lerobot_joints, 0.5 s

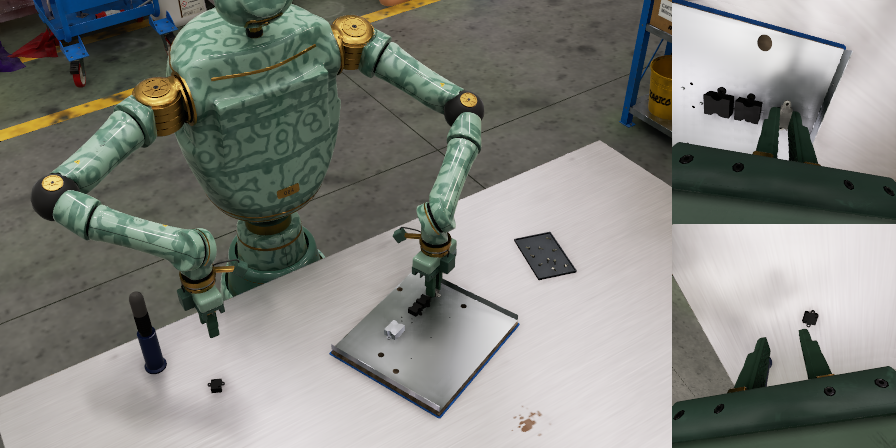R joints 87 67 -96 112 -127 92 -71, 425 -333 138, -1 1 -100, 100 -1 -1, 36. L joints 75 32 -95 83 -132 83 51, 505 175 29, 1 -2 -100, -35 94 -2, 12. Torso joints 326. Base. Camera 1608 -651 1380, -68 36 -64, 51 86 -5
{"right_j1.pos": 86.7, "right_j2.pos": 66.8, "right_j3.pos": -95.6, "right_j4.pos": 112.0, "right_j5.pos": -127.1, "right_j6.pos": 92.3, "right_j7.pos": -70.8, "right_grip.pos": 32, "left_j1.pos": 74.9, "left_j2.pos": 32.4, "left_j3.pos": -94.5, "left_j4.pos": 83.3, "left_j5.pos": -131.6, "left_j6.pos": 83.4, "left_j7.pos": 51.0, "left_grip.pos": 11, "t1.pos": 325.8, "forward.pos": 0.0, "left.pos": 0.0, "turn_left.pos": 0.0}

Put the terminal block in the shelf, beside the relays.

{"right_j1.pos": 86.7, "right_j2.pos": 66.8, "right_j3.pos": -95.6, "right_j4.pos": 111.9, "right_j5.pos": -127.1, "right_j6.pos": 92.3, "right_j7.pos": -70.8, "right_grip.pos": 32, "left_j1.pos": 74.3, "left_j2.pos": 32.4, "left_j3.pos": -94.4, "left_j4.pos": 83.6, "left_j5.pos": -131.9, "left_j6.pos": 82.7, "left_j7.pos": 51.6, "left_grip.pos": 8, "t1.pos": 325.9, "forward.pos": 0.0, "left.pos": 0.0, "turn_left.pos": 0.0}
